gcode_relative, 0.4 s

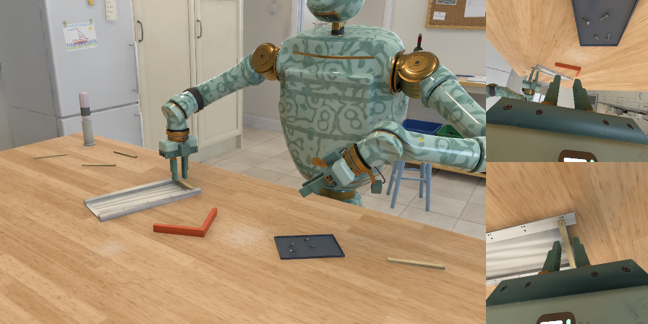R 432 -348 798, 0 -1 -100, -96 29 0, 24. L 491 123 895, 20 -76 -62, 96 27 -3, 25. Base. Camera 1325 535 1286, -77 -55 -33, -58 81 1

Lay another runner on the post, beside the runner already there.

T1 G91 G1 X1.6 Y0.4 Z26.0
T2 G91 G1 X-16.4 Y91.3 Z-22.8 A17.9 B5.3 C2.0 S34.2
